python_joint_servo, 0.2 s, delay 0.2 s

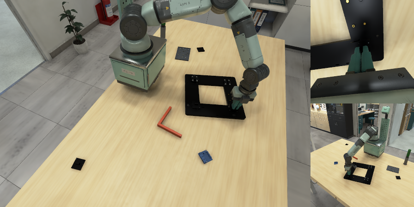R joints -25 69 -37 85 53 45 38, 547 -8 44, -1 0 -100, 94 33 -1, 7. Camera 394 -654 743, -26 55 -79, 91 42 -1
arm.servo_j([-0.442, 1.210, -0.648, 1.477, 0.923, 0.792, 0.663])
arm.gripper.move(0.007)

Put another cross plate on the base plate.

arm.servo_j([-0.437, 1.221, -0.641, 1.470, 0.927, 0.784, 0.661])
arm.gripper.move(0.000)
